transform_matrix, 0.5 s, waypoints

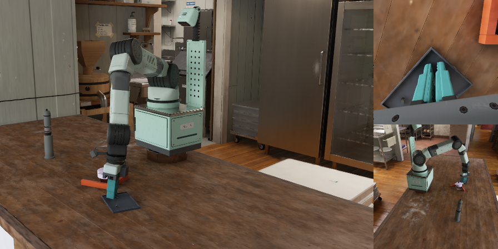R 463 246 17, 8 -11 -99, -81 -59 0, 9. Camera 1214 1442 597, -66 -71 -23, -74 68 1
matrix: 0.582 -0.809 0.081 0.463 -0.802 -0.587 -0.110 0.246 0.136 -0.001 -0.991 0.017; gripper: 0.009

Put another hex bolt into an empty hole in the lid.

matrix: 0.582 -0.809 0.081 0.463 -0.802 -0.587 -0.110 0.246 0.136 -0.001 -0.991 0.021; gripper: 0.006
